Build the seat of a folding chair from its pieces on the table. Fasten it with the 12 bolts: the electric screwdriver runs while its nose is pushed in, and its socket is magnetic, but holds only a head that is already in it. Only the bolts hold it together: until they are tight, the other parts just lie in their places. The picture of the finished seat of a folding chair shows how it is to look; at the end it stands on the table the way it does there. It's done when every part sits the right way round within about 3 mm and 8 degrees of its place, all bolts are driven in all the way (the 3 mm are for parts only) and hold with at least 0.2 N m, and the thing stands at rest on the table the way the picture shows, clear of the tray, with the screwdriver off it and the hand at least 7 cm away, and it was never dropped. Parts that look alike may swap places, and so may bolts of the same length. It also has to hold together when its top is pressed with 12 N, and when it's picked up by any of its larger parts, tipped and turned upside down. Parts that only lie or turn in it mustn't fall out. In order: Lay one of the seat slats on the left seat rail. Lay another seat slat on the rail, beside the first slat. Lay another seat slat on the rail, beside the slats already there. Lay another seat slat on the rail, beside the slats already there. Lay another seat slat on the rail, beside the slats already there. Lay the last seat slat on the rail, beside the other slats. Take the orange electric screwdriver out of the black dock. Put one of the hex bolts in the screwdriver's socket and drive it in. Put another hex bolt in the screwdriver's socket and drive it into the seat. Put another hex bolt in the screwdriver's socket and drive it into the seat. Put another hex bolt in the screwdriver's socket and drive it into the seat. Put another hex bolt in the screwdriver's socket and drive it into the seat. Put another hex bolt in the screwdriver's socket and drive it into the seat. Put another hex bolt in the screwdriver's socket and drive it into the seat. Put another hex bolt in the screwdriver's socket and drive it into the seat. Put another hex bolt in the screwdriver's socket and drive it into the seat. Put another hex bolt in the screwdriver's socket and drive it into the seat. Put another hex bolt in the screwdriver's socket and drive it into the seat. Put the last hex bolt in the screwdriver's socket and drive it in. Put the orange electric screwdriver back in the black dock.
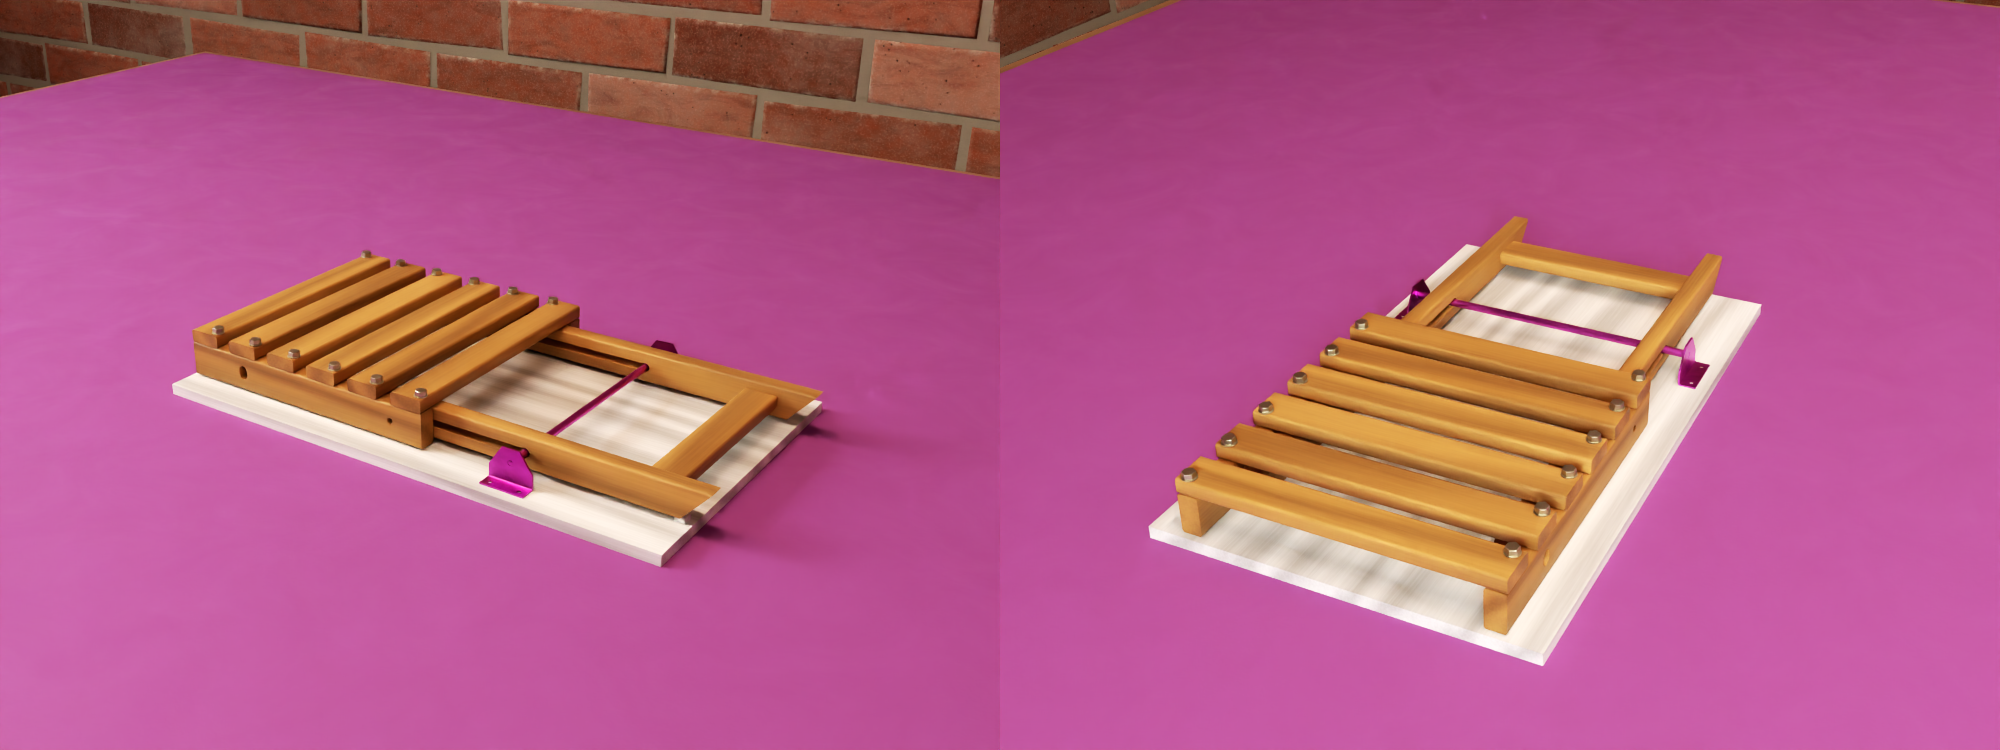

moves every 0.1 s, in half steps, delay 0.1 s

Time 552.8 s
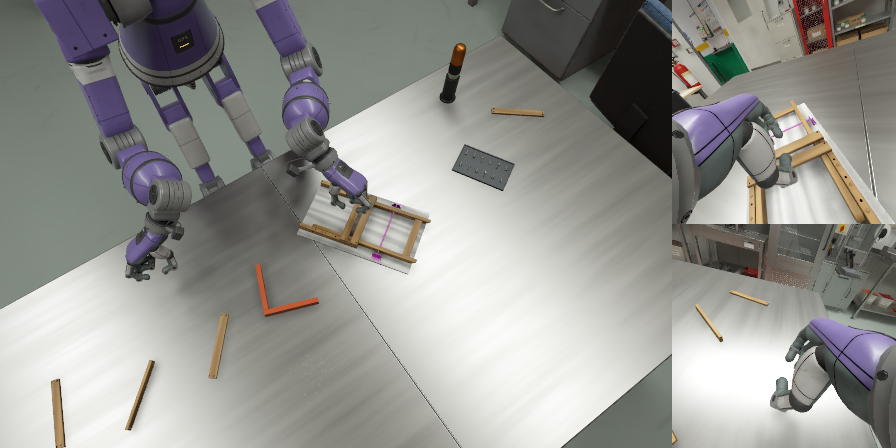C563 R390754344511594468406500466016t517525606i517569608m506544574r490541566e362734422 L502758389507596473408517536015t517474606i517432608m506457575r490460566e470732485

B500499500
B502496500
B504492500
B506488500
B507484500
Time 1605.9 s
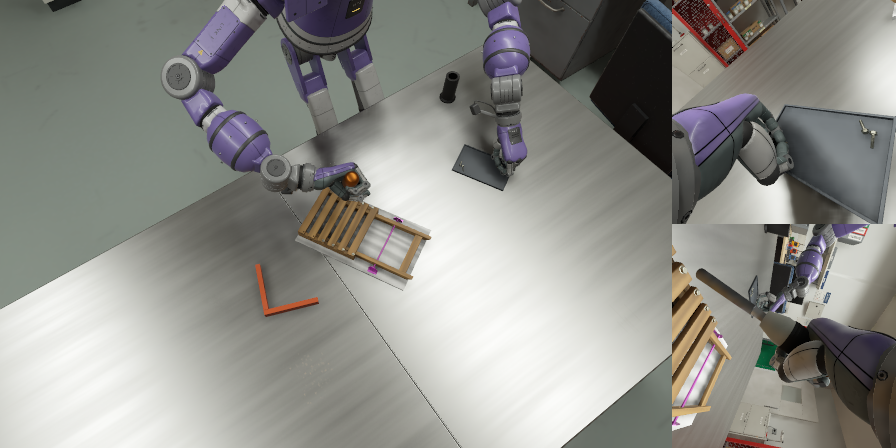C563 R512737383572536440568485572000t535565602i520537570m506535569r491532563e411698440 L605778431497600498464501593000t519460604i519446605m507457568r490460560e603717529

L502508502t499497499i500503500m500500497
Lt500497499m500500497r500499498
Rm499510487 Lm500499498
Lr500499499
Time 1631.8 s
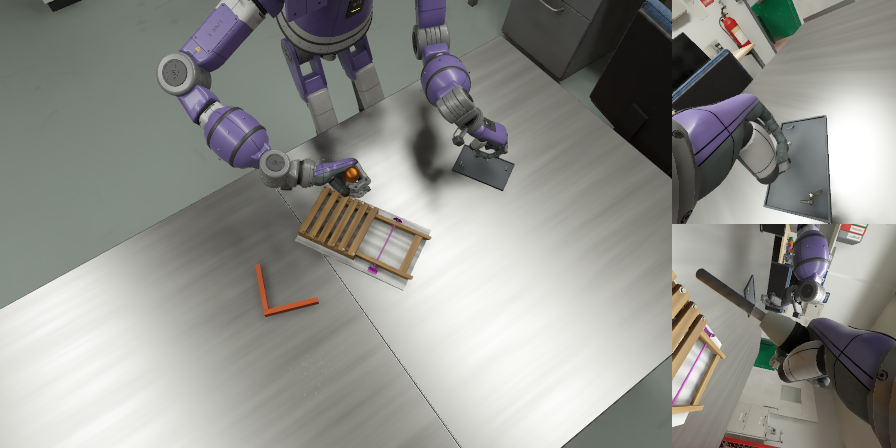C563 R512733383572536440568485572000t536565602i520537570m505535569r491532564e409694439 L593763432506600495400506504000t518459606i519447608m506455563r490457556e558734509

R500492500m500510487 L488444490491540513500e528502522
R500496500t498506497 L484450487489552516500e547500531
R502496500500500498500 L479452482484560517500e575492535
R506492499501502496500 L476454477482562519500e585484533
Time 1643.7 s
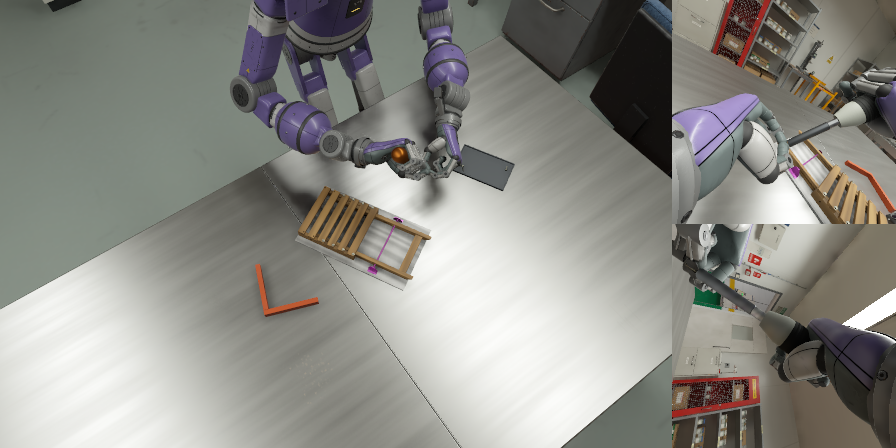C563 R540720386551505414575448541000t535565602i520537570m505535569r490532564e439732463 L549751409430538440437505578000t519459606i519446608m506455563r490457556e563737532

hold
hold
Rm500510487
hold
hold
hold
hold
hold
Rm499509487
Rr498512491
hold
Rt497505497
hold
Rr499512490
hold
Rm500510487
Rt498506497
hold
hold
Rr499512490
Rm501509487
Rt498506496
hold
hold
Rt499506496
hold
Li500503499
Rt498506496
Ri501509485
Rm500510487
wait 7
Rm499509487
Rr500512490
hold
hold
Rr499512490
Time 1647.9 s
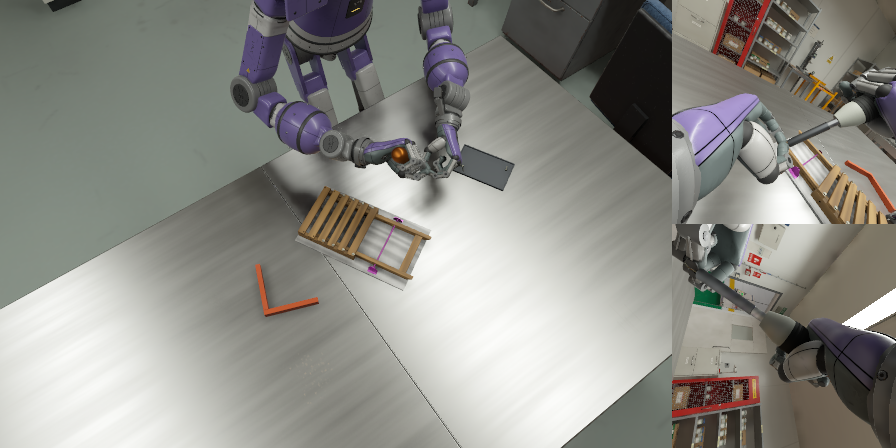C563 R540720386551505414575448541000t536565602i520537570m506535569r491532563e440732463 L549751409430538440437505578000t518459606i519446608m506455563r490457556e563737531

hold
hold
Ri502509485m500510487
hold
hold
hold
hold
hold
Rm501509486
Rr498512490
hold
hold
Rm500510487
hold
hold
hold
Rr499512490
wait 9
Rm499510487
hold
hold
Rt498506496
Rm500510487
hold
hold
hold
hold
hold
hold
hold
Rt498507497 Lt500495496i500502499
Lt500499499i500501500
Rm501510487 Lt500501500i500499500
L502500500t500502500i500498500
R500498500t498507495 L504498503t500501500i500499500
R498494498 L509494508t500503500i500498500m500501502r500501502
R495488495m500510487 L512484514500500498500t500504500i500497500m500501506r500501505
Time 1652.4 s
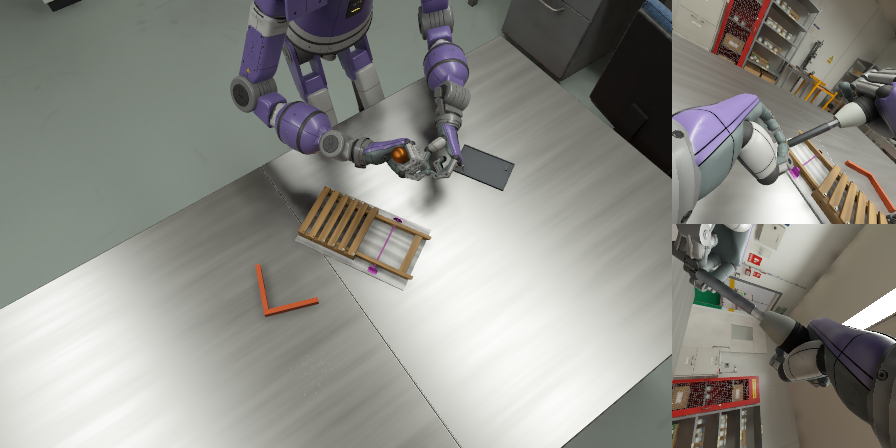C563 R540720386551505414575448541000t536565603i520537570m506535569r491532563e439732463 L549750409430538440437505578000t518460606i519445608m506455563r490457556e564737532

R485482491499498504500 L513468517501502496500t499505500i499495500m500502507r500503506
R478480490497498507500 L508448514503504496500m500500506r500502506
R467482490492496511500 L497426506503504494500t500502501m500500505r500501505
R458486488487494514500e446462471 L488406498506506491500t500501501m500500502e517496475
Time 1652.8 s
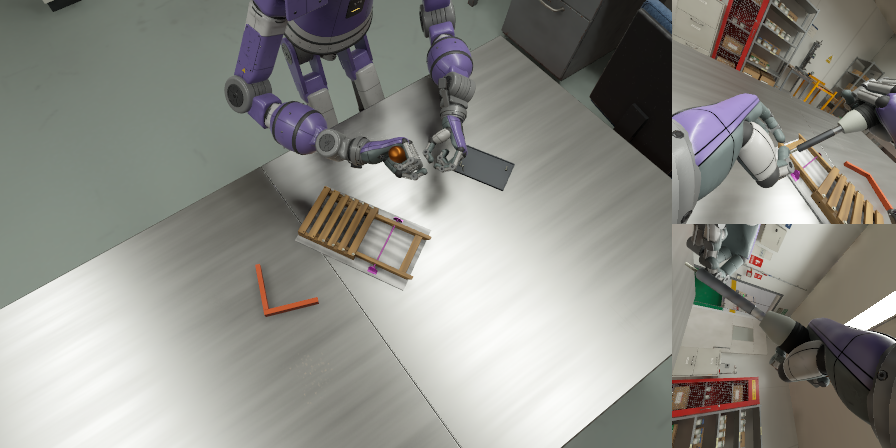C563 R537717384551504414576451543000t536565602i520537570m506535569r491532563e433728459 L551743412430541442439506579002t517465606i518440608m507457571r490460563e564737533

R447490488483490517500 L481392492506506489500m500500502r500500502
R442492485480490521500r500512489 L476392489509508487500m500499502e544484439
R439496486477488522500 L460402486510512481500e547478423
R443496487477488522500 L448422484515516474500e558464409
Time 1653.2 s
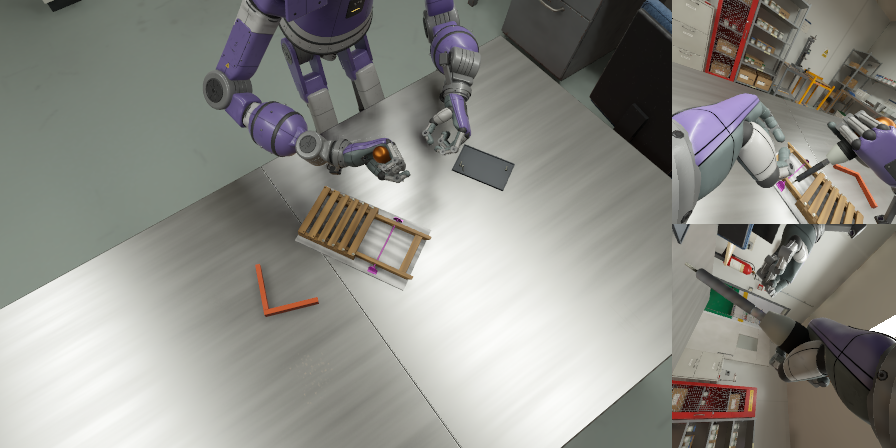C563 R526715381557500418578467554000t536565602i520537570m506535569r491532563e421718454 L547722411431549448443507582003t518466607i518440608m507457574r490460566e572735521

R444500485479490523500r499512490 L429442476518522469500e566446388
R442502483479490523500m499510487 L420468471524526462500e570424377
R446506484479490523500e464452487 L422500471524526460500e544424384
R446508484477490522500 L428522472524524462500
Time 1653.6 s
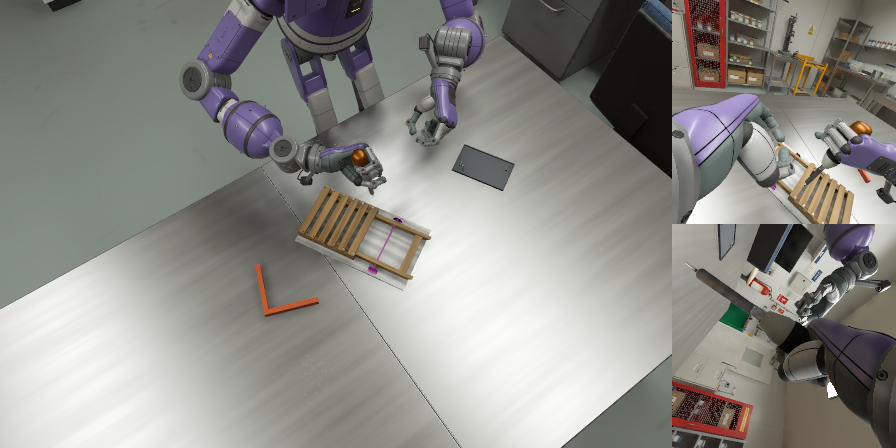C563 R513715379564496423576492564000t536565602i520537570m505535569r491532563e412708452 L531713406441574469460507592003t518466607i518440608m507456574r490460566e583721498

R444512483479490523500 L439554478520520471500
R442512483479490523500t498506496r498512490 L450576484514516478500
R442514483479490523500 L467596490509510485500e482512501
R448518484480490521500 L481604494504506489500
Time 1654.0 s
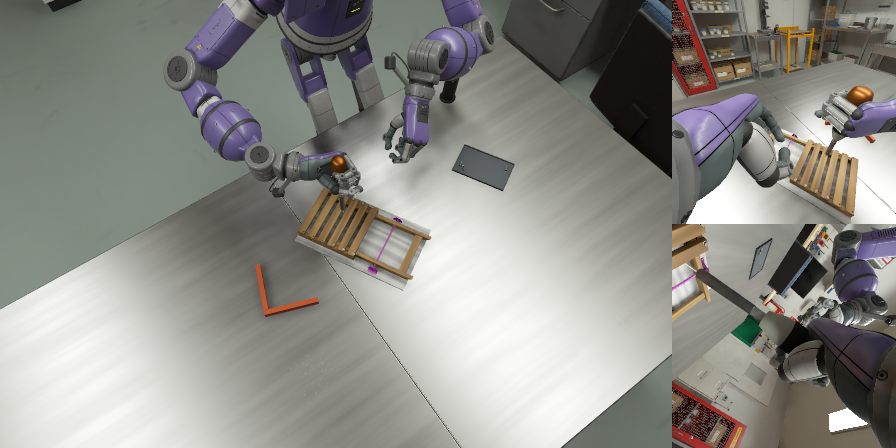C563 R503717376569496428572511569000t536565602i520537570m505535569r491532563e407701450 L521726403451586483471502596003t518466607i518440608m507456574r490460566e578719490

R456522486483492517500 L487610495504506491500
R465526491487494514500 L485610495503506493500
R476530496494496509500m500510488 L483600495503504493500
R486534499497498506500 L483590495503504494500e477512504
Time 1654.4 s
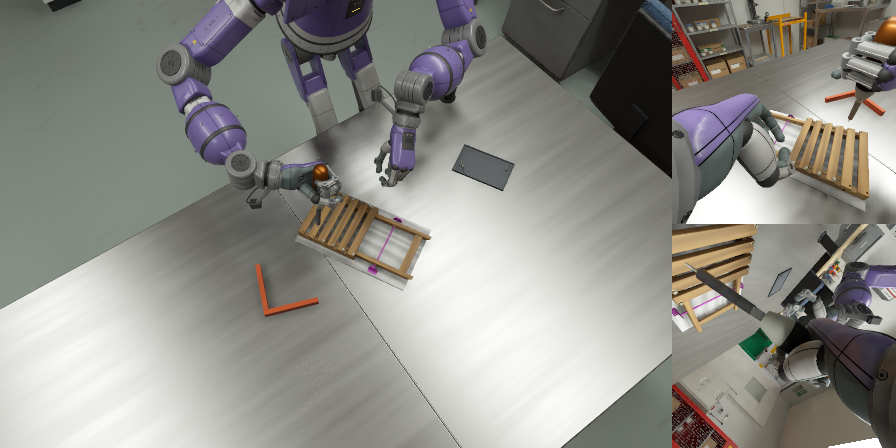C563 R494723374574496433565528571000t536566602i520537570m505535569r491532563e406699450 L518750402457589488476501597003t518466607i518440608m507456574r490460566e574723494

R496530499 L486570497503502494500
R500522500 L494552501
R502514500 L496530501500500498500
R502506502502500502500r499512490 L498514502
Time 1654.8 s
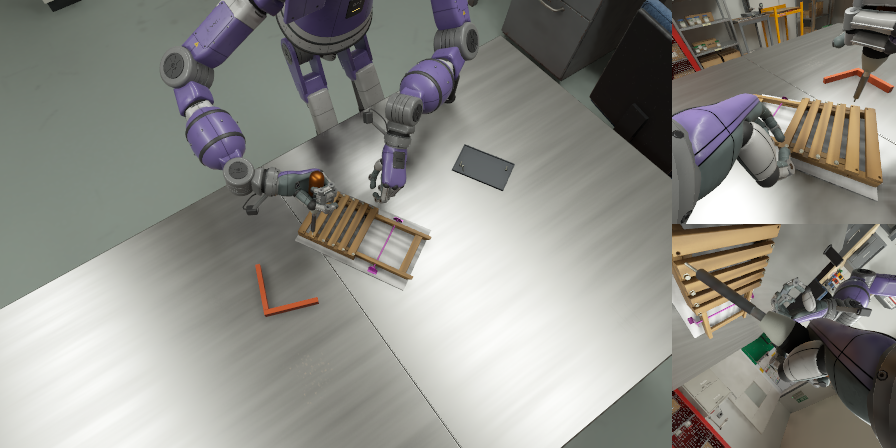C563 R493728374575495434565529571000t536566602i520537570m505535569r491532563e408702451 L516762402459591490477500597003t518466607i518440608m507456574r490460566e571725494

Rt498505496m501510487
R502500500
hold
hold
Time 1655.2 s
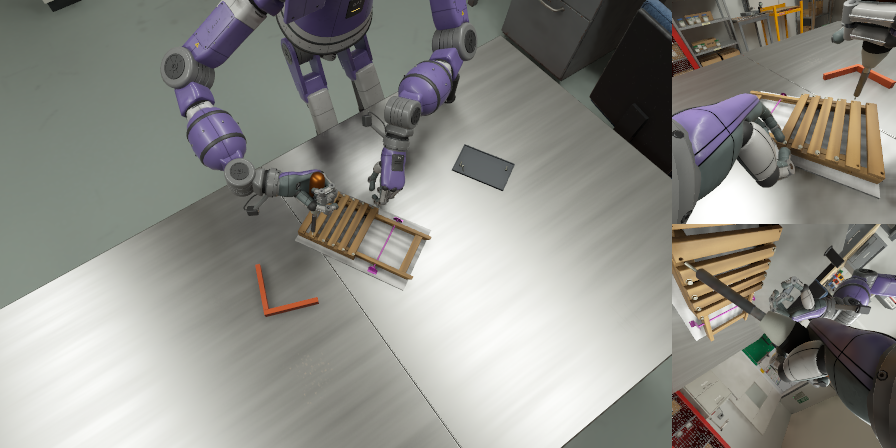C563 R494729374575496434565529571000t536566601i520537570m506535569r491532563e408702450 L516762402459591490477500597003t518466607i518440608m507456574r490460566e571725494

Rm500510487
hold
hold
Rt498505498
